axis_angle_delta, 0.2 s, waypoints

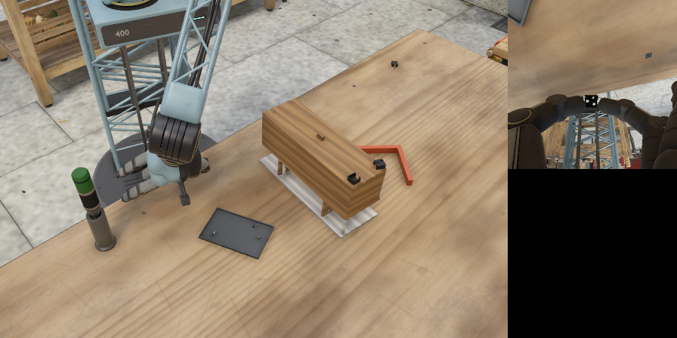R 572 -51 824, -50 3 -86, -11 -99 3, 17, tips 0 -22 157, 30 116 164, 0 18 160, -30 115 165. Base. Camera 1377 -184 1638, -65 28 -71, 39 92 0

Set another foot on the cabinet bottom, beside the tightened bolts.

position: 0.0 0.7 6.0; rotation: 0.60 0.11 0.80 16.7; gripper: 1.4; thumb: 0.0 0.1 0.0; index: 0.0 0.0 0.0; middle: 0.0 -0.1 0.0; ring: 0.0 -0.1 0.0
base: 0.0 0.0 0.0
